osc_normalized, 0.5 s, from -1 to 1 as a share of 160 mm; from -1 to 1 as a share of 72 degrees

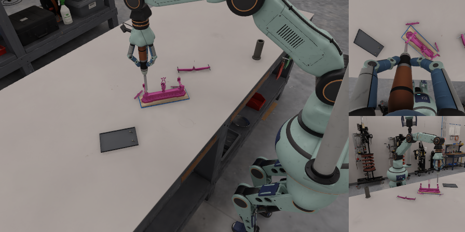R 600 172 237, -1 1 -100, -47 -88 -1, 22, tips 0 -25 145, 14 8 144, -15 8 144. Base. Camera -13 787 836, 42 -55 -73, -80 -60 -1

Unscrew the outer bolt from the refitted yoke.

[-0.008, 0.004, -0.007, 0.000, 0.006, -0.284, 0.89, 0.000, 0.000, 0.000, 0.000, 0.000, 0.000, 0.000, 0.000, 0.000, 0.000, 0.000, 0.000]
